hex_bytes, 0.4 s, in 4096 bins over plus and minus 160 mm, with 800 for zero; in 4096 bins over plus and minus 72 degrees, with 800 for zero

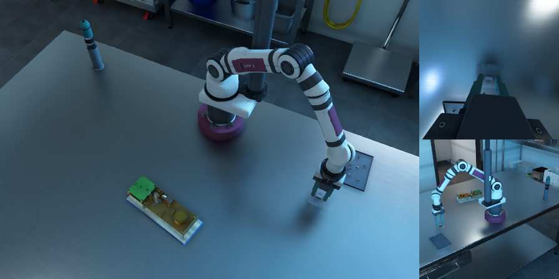R 351 1104 562, 0 100 0, -88 0 47, 28. Camera 1128, 0 82 58, 100 0 0

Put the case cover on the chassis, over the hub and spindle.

7FA7F3850800800800A73
